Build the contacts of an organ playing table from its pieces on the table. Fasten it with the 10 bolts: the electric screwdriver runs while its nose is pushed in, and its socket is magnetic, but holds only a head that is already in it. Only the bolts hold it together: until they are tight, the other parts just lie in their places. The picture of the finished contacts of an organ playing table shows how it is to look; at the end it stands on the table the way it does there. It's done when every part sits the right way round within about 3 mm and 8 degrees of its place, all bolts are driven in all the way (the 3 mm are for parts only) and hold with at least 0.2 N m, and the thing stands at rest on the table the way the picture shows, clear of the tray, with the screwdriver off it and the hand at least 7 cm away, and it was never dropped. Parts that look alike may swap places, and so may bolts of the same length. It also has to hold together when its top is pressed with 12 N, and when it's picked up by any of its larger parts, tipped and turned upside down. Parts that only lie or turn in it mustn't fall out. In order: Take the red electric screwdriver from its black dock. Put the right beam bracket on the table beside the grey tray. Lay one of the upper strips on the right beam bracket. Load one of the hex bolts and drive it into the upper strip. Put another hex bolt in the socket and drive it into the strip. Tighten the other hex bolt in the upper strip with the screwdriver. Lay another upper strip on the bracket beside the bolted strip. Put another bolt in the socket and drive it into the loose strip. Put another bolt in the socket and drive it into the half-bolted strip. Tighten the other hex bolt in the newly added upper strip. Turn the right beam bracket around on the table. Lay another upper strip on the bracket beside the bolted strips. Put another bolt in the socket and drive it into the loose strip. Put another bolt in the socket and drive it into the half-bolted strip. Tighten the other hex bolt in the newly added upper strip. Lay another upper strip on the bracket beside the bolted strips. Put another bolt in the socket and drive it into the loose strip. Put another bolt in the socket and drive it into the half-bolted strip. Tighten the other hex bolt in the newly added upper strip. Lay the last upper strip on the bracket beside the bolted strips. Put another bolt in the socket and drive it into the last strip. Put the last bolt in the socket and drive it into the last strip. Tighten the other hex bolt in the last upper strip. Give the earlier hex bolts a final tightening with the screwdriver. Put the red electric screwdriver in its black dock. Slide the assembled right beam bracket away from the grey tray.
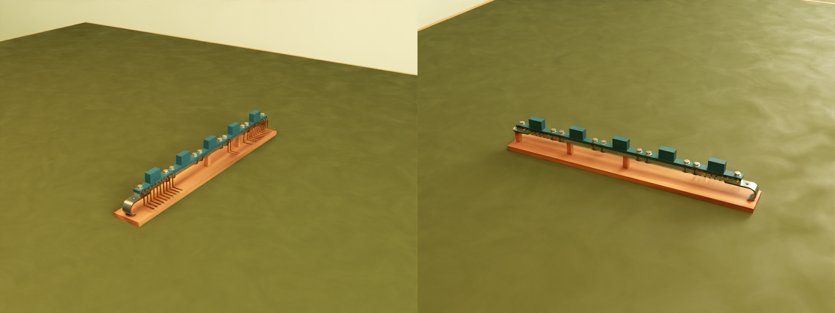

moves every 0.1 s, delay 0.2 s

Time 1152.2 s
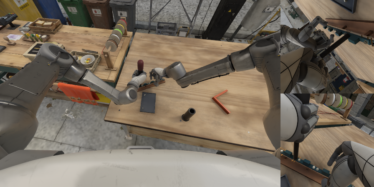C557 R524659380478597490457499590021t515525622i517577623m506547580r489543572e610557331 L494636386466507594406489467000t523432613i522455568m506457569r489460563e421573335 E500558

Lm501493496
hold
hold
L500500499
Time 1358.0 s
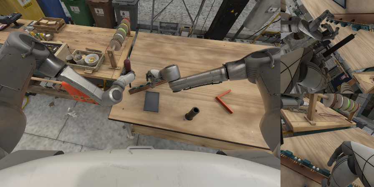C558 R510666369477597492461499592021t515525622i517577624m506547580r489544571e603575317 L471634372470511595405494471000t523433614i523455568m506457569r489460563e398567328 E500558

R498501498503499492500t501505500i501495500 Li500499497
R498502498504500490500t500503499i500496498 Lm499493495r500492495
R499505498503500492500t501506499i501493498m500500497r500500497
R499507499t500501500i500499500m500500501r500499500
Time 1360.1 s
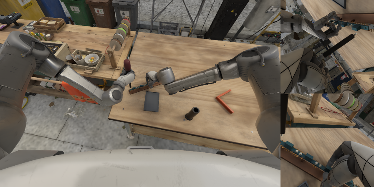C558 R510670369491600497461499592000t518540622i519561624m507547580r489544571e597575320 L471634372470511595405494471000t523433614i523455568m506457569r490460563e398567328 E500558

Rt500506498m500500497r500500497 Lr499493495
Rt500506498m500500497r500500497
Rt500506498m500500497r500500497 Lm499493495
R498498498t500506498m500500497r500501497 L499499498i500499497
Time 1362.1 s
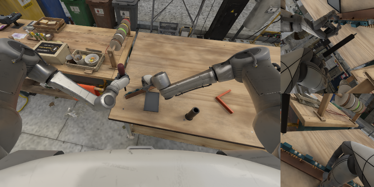C558 R503670362491600497461499592000t518539622i519562624m507548568r489547560e594578321 L464635365470510595405494471000t523433614i522455568m506457569r489460563e389570323 E500558

R501494500498500504500t500498500i500502500m500500501 Lt502493495i500500496m500495495r499495495
R501492499497500507500t499494500i499506500m500499502r500499502 Lt501496497m499495497
R501490499497500508500t498489500i498511500m500499506r500498506 Lr499497498
R502491499497500507500t498488500i498511499m500498508r500497507 Li500500498m499495498r500497498
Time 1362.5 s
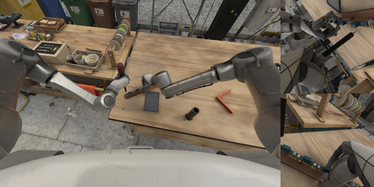C558 R503669362487599495461500592002t518538622i519563624m507548568r489547560e595577321 L464635365470510595405494471000t523432613i523454567m506455567r489457561e389570323 E500558

R501494500498500506500t498491500i499509499m500499508r500498507
R500497499m500500506r500499505 Li500501499r500498498
R501499499i500502500m500501504r500500504 Lm500496499
hold
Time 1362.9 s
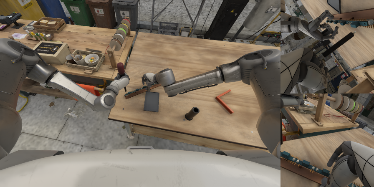C558 R503666362478597492461499592019t516526622i517576623m507546577r489544568e600577318 L464635365470510595405494471000t523432613i523454568m506455567r489457562e389570323 E500558

Rr500500501
hold
Lm500497499
Lr500498499
Li499501499m499497500
Lr500499499
hold
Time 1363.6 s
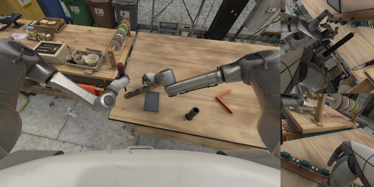C558 R503666362478597492461499592021t515525622i517577623m507547580r489544571e600577318 L464635365470510595405494471000t523432613i523454568m506456568r489458562e389570323 E500558

hold
Li500501499m500498500r500500499
hold
hold
hold
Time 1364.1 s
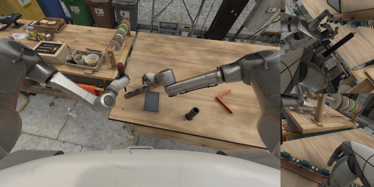C558 R503666362478597492461499592021t515525622i517577623m507547580r489544571e600577318 L464635365470510595405494471000t523433613i522455568m505456568r489458562e389570323 E500558

Lm500498500r500500499
hold
Li500501500
hold
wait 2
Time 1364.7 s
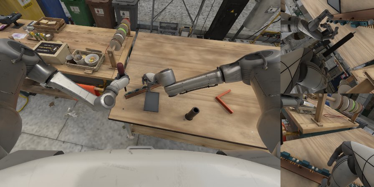C558 R503666362478597492461499592021t515525622i517577623m507547580r489544571e600577318 L464635365470510595405494471000t523433613i522455568m506456569r489459563e389570323 E500558

Lm500498500
Lr500499500
hold
hold
Li499500499
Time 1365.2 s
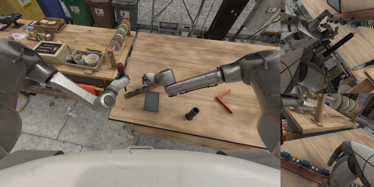C558 R503666362478597492461499592021t515525622i517577623m507547580r489544571e600577318 L464635365470510595405494471000t523433613i522455568m506456569r489459563e389570323 E500558

Lr500500499
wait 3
Lm500499500
hold
hold
Lm499499500
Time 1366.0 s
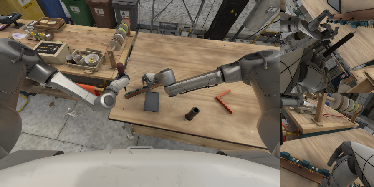C558 R503666362478597492461499592021t515525622i517577623m507547580r489544571e600577318 L464635365470510595405494471000t523433613i522455568m506456569r489459563e389570323 E500558

Li500501500
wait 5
Li500500499
Lm500498499
hold
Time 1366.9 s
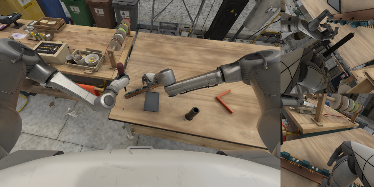C558 R503666362478597492461499592021t515525622i517577623m507547580r489544571e600577318 L464635365470510595405494471000t523433613i522455568m505457569r489459563e389570323 E500558

hold
hold
Lm501499499
hold
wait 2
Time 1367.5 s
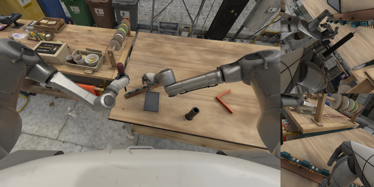C558 R503666362478597492461499592021t515525622i517577623m507547580r489544571e600577318 L464635365470510595405494471000t523433613i522455568m506457569r489459563e389570323 E500558

hold
Lm499498500
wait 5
Li500501500
hold
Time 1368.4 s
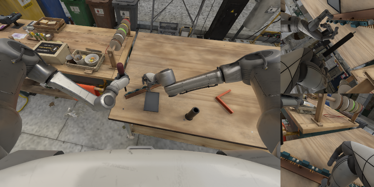C558 R503666362478597492461499592021t515525622i517577623m507547580r489544571e600577318 L464635365470510595405494471000t523433613i522455568m506456569r489459563e389570323 E500558

hold
Lr499499500
hold
hold
hold
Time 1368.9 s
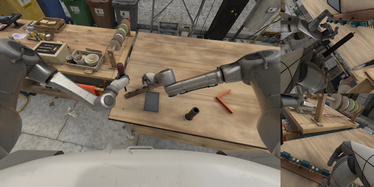C558 R503666362478597492461499592021t515525622i517577623m507547580r489544571e600577318 L464635365470510595405494471000t523433613i522455568m506456569r489459563e389570323 E500558

Lm500499499
Lr500500499
hold
hold
Lr501499499
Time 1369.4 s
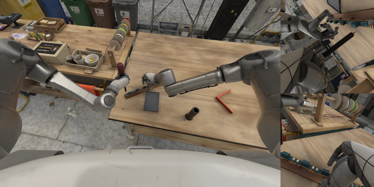C558 R503666362478597492461499592021t515525622i517577623m507547580r489544571e600577318 L464635365470510595405494471000t523433613i522455568m506457569r489459564e389570323 E500558

Li499500499
hold
hold
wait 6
L500499497r499500498
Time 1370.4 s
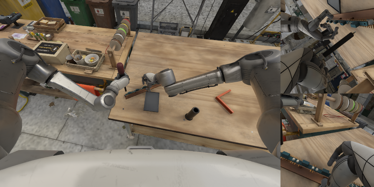C558 R503666362478597492461499592021t515525622i517577623m507547580r489544571e600577318 L464635365470510595405494471000t523433613i522455568m506457569r490459563e389570323 E500558

L500499496m500498500
L501501494500499501500
L501503493501498502500i501500500r500499499
L501505494501497502500
L501506496501497501500
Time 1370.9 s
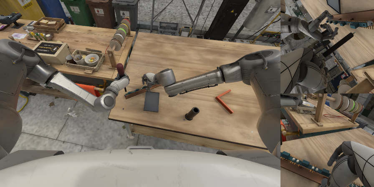C558 R503666362478597492461499592021t515525622i517577623m507547580r489544571e600577318 L464635364470510595405493470000t523433613i522455568m506457569r489460563e389571323 E500558

L501505498501498501500
L500503498
L500501498r500499500
Li499501499
